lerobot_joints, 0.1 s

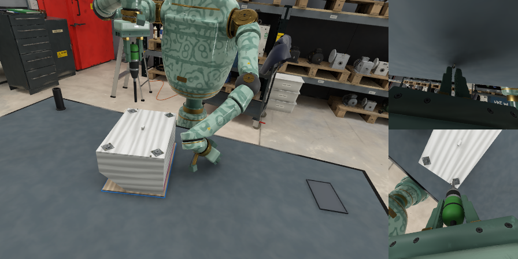R joints 95 10 -75 85 137 -132 46, 464 -6 379, -1 0 -100, 97 -23 -1, 35. L joints 55 30 -82 52 122 -131 -125, 361 338 24, -68 21 -71, -29 -96 0, 8. Torso joints 389. Base. Camera 1044 589 574, -76 -41 -51, -52 85 10
{"right_j1.pos": 94.5, "right_j2.pos": 9.9, "right_j3.pos": -75.2, "right_j4.pos": 84.7, "right_j5.pos": 137.3, "right_j6.pos": -132.2, "right_j7.pos": 46.4, "right_grip.pos": 31, "left_j1.pos": 54.6, "left_j2.pos": 29.9, "left_j3.pos": -82.0, "left_j4.pos": 51.6, "left_j5.pos": 122.3, "left_j6.pos": -130.6, "left_j7.pos": -125.2, "left_grip.pos": 7, "t1.pos": 388.5, "forward.pos": 0.0, "left.pos": 0.0, "turn_left.pos": 0.0}

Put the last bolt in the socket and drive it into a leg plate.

{"right_j1.pos": 94.7, "right_j2.pos": 9.9, "right_j3.pos": -75.2, "right_j4.pos": 84.7, "right_j5.pos": 137.4, "right_j6.pos": -132.3, "right_j7.pos": 46.4, "right_grip.pos": 23, "left_j1.pos": 55.1, "left_j2.pos": 32.6, "left_j3.pos": -82.4, "left_j4.pos": 56.6, "left_j5.pos": 122.4, "left_j6.pos": -129.0, "left_j7.pos": -119.1, "left_grip.pos": 8, "t1.pos": 388.6, "forward.pos": 0.0, "left.pos": -0.1, "turn_left.pos": 0.0}
